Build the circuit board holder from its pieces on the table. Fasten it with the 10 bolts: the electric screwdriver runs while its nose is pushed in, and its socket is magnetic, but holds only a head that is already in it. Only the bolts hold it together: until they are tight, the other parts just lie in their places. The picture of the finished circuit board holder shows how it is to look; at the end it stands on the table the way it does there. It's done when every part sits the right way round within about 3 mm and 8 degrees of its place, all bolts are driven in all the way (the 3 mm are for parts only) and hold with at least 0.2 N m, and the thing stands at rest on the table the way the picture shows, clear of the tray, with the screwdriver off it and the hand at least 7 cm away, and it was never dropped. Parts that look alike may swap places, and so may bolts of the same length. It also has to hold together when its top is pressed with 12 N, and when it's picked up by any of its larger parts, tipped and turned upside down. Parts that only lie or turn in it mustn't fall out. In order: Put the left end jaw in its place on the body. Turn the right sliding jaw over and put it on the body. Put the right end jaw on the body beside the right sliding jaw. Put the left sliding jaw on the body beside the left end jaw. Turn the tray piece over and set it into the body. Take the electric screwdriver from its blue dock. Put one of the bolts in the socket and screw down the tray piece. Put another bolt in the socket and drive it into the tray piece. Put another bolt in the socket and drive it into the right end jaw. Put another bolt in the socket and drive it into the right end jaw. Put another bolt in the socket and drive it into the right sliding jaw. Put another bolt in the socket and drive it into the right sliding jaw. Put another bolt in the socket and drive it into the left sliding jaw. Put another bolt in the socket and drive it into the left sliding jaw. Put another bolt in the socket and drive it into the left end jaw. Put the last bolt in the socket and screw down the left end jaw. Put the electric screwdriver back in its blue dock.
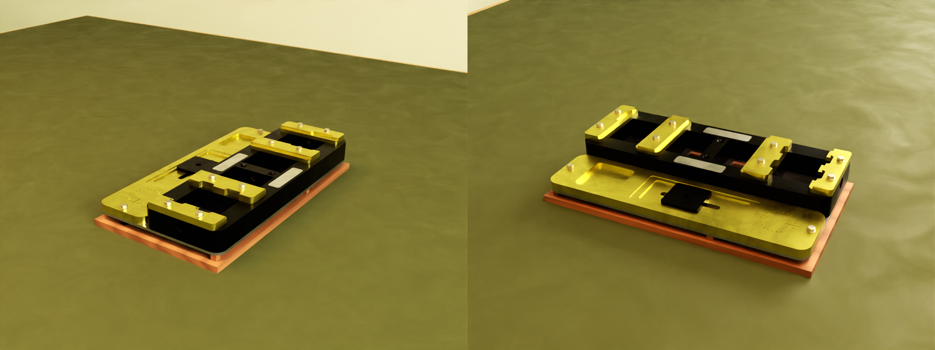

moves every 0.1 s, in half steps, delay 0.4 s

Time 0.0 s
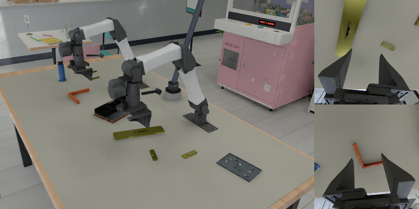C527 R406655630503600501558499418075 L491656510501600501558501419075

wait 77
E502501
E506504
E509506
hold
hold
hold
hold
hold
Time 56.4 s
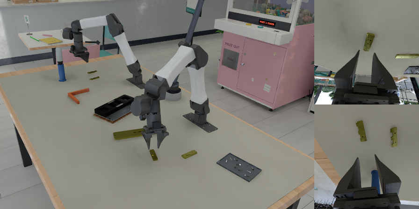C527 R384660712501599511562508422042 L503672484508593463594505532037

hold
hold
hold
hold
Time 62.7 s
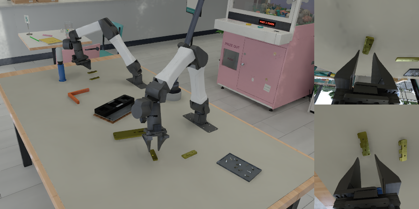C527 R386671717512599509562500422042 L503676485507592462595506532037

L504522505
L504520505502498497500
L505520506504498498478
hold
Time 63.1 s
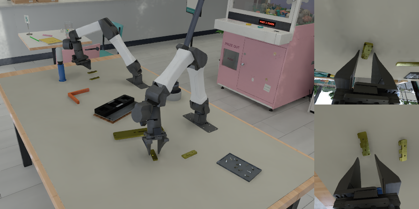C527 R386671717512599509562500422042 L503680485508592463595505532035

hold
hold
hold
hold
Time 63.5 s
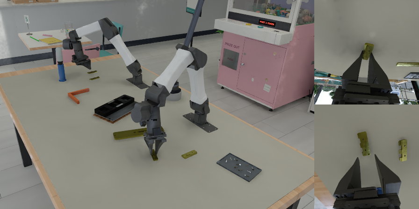C527 R386671717512599509562500422042 L503680485508592462595505532019

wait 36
L502498504501500498500
L498472499497500500500
L486450502498508503500
L465434507499522504500
L437442519502540504500
L418462533506554502500
L410478544508564499500
L414490549510566497500
L419496553510566497500
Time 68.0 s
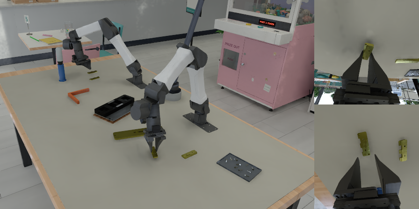C527 R386671717512599509562500422042 L500674487506593464597503524019

L423498553510564497500
L425494557508564499500
L428492564507566500500
L431490566504566501500
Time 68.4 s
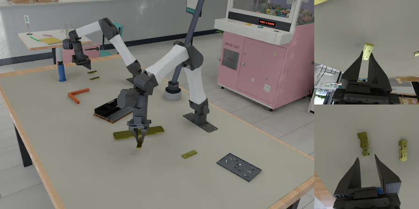C527 R386671717512599509562500422042 L484669495492594468599504485019

L435492567503566502500
L437494568503566502500
L436494573503566502500
L434496576503566502500
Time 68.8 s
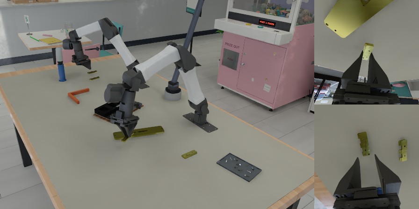C527 R386671717512599509562500422042 L471668506481596478585505447019

L436496580502566504500
L439498582502566504500
L443498584501566506500
L445500588501566506500
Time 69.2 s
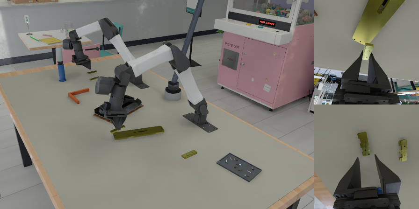C527 R386671717512599509562500422042 L459666518472595490556508417019

L451502590500566507500
L456502594501566508500
L461500597501566508500
L464500595501562508500
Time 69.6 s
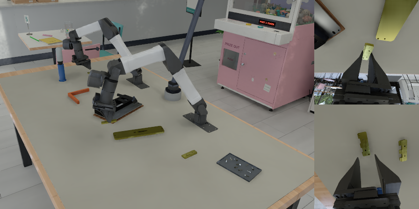C527 R386671717512599509562500422042 L448665533466594503517509402019

L467500592500560510500
L472506581500550510500
L475514566501538508500
L484514543501524508500
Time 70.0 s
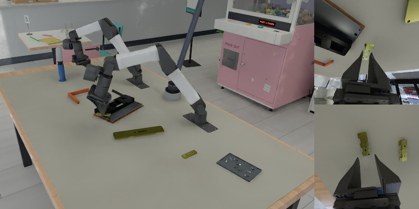C527 R386671717512599509562500422042 L440665550465592517475509404019

L493508524501514508500
L499508512
hold
hold
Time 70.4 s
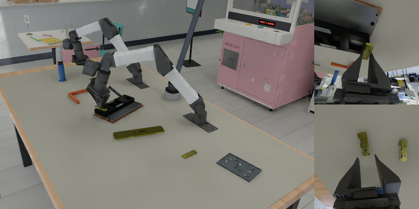C527 R386671717512599509562500422042 L436665563466590527449507415019

hold
hold
hold
hold
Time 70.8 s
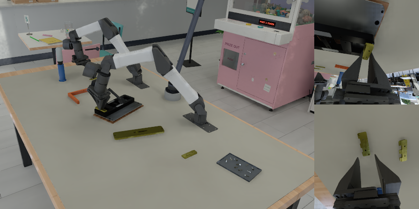C527 R386671717512599509562500421042 L435668565466590529446506416019

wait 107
L496488502
L492500497502498504500
L489510495503496502500
L493518495503496500500
L502526497503496495500
L504528498502498494500
L507530497
L515540496501498488500
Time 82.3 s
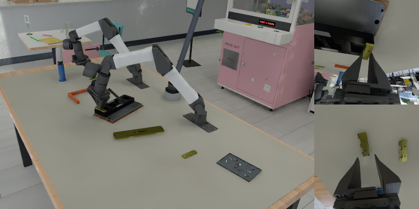C527 R386671717512599509562499421042 L434668564465589529447506416019

L526552494500498483500
L538560495500498476500
L542566496500498473500
L525540496500498483500
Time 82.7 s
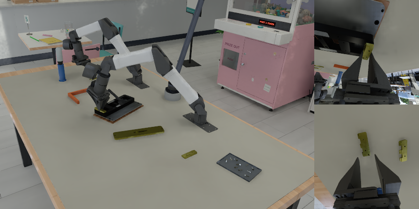C527 R386671717512599509562499421042 L435670564465589529447507415019

L505514496502498494500
L502508497501498496500
hold
L502508497
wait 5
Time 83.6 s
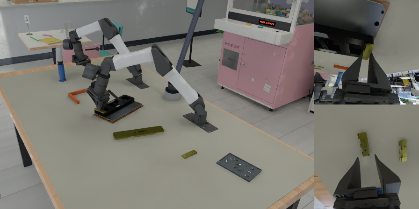C527 R386671717512599509562499421042 L435670564466589529447507415019

hold
hold
hold
hold
hold
hold
hold
hold
hold
hold
hold
hold
hold
hold
hold
hold
hold
hold
hold
hold
hold
hold
hold
hold
hold
hold
hold
hold
hold
hold
hold
hold
hold
hold
hold
hold
hold
hold
hold
hold
hold
hold
hold
R501508506500498497500
hold
hold
R499508504501500498500
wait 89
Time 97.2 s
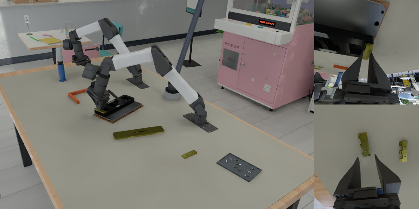C527 R387671718512599509562499422042 L435670564466589529447507415019

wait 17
L502508497501498496515
L502508497501498496512
hold
hold
hold
R500518503 L500498497
R502530501500502497500 L498480496501498498511
